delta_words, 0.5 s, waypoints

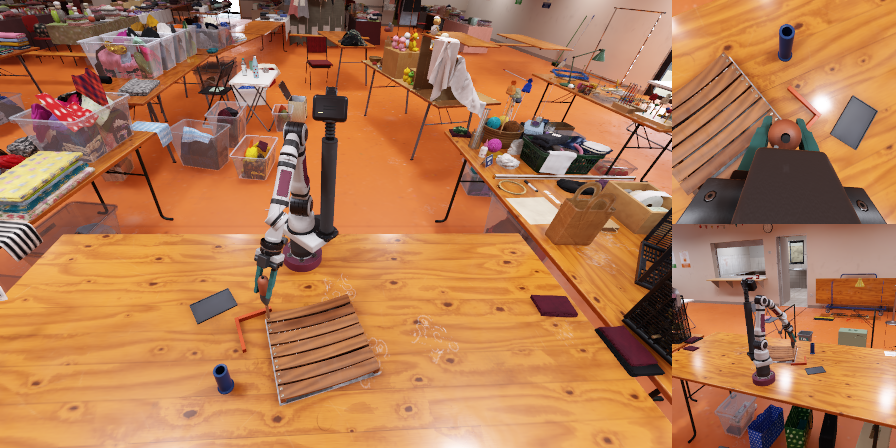R -193 781 631, -19 91 -37, -90 0 45, 34. Camera 979, 3 62 78, 100 -5 0

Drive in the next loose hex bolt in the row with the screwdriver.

R down 7 tipaway 0 close 34
